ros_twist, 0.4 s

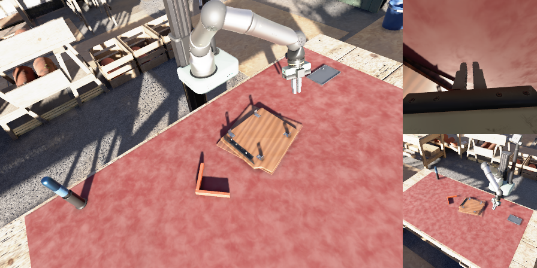R 544 184 73, 30 -8 -95, 39 92 4, 10. Base. Camera 1002 -558 808, -58 27 -77, 57 81 -15

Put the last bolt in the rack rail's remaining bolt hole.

twist: {linear: {x: -0.045, y: 0.197, z: 0.005}, angular: {x: 0.18, y: -0.31, z: 0.76}}
gripper: {position: 0.010}
cmd_vel: {linear: {x: 0.000, y: 0.000}, angular: {z: 0.000}}
